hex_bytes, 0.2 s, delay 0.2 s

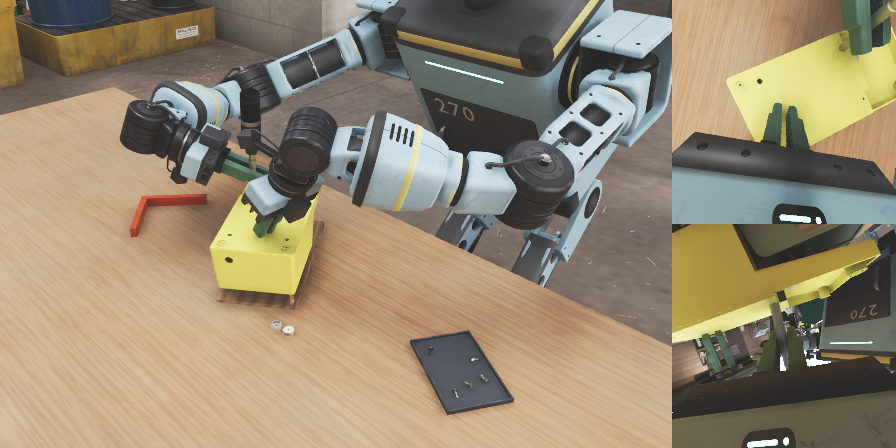R -131 501 1017, 92 39 -10, 15 -10 98, 11. L -112 530 893, -36 86 36, 71 0 70, 8. Base. Camera 656, 0 51 86, 100 0 0

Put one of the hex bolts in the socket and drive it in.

800800800800800800FFF800800800800800800EAB800800800
